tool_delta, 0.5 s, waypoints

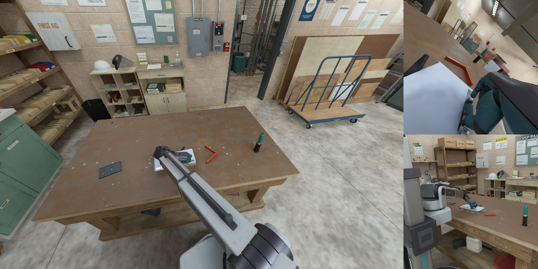R -108 821 610, 30 95 3, 92 -29 26, 2, tips 18 33 104, 18 63 105, 6 36 86, -9 31 78, -17 32 70. Base. Camera 872, 0 67 74, 100 0 0

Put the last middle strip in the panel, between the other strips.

R498504488t500500500i500500500m500500500r500500500l500500500 B500500500
